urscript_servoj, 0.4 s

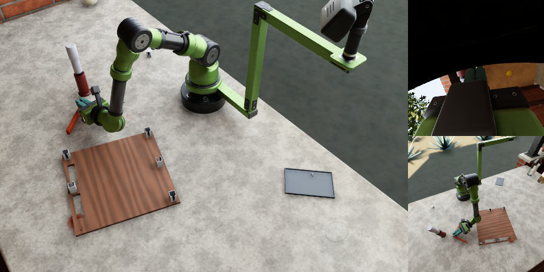R joints -7 51 -7 114 -113 83 -39, 391 -207 47, 12 -96 -24, 99 13 0, 6. Camera 659 857 970, -41 -54 -74, -79 61 0
servoj([-0.1180, 0.8858, -0.1271, 1.9967, -1.9791, 1.4502, -0.6852])
rq_move(239)

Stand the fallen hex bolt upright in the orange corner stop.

servoj([-0.1149, 0.9121, -0.1280, 1.9886, -1.9856, 1.4471, -0.6651])
rq_move(242)
